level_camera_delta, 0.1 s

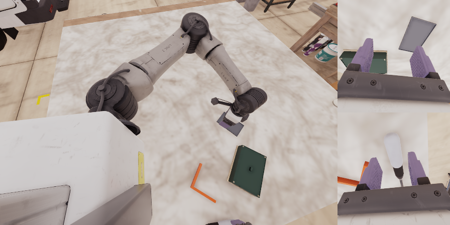R 285 615 -247, -1 100 -1, 12 -1 -99, 50. L 289 517 207, 0 100 -1, 61 1 79, 69. Base. Camera 1461, 0 91 42, 100 0 0

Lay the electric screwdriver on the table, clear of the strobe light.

R500465500500500500500 L500500500
